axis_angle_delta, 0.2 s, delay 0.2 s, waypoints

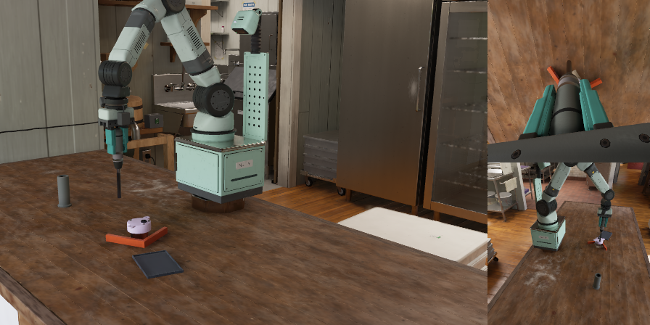R 407 15 261, 0 -2 -100, -100 -10 0, 30. Camera 1214 1442 597, -66 -71 -23, -74 68 1

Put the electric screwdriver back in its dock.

position: 0.5 -9.1 1.7; rotation: 0.01 -0.01 -1.00 6.0; gripper: 0.0
